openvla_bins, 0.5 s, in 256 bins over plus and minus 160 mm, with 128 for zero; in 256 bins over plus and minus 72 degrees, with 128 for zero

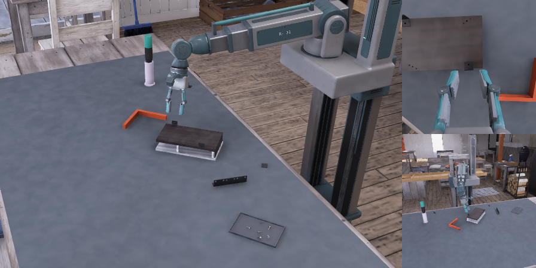R -97 -92 1988, -11 96 26, -96 -17 21, 38. Base. Camera 1097, 2 -84 -54

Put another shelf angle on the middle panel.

135 96 192 135 131 127 108 128 128 128
